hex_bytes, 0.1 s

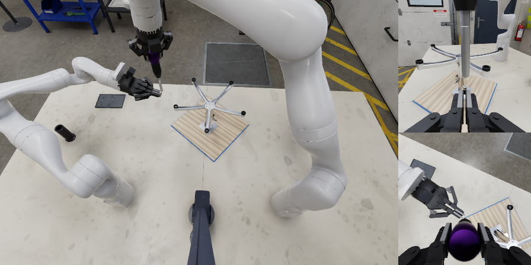R -155 406 547, -14 94 32, 93 1 38, 36. L -187 603 554, 95 21 -22, -22 0 -98, 2. Camera 1570, 0 86 51, 100 0 0

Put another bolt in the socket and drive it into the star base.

800800800800800800AFB81A80881D800800800FFF
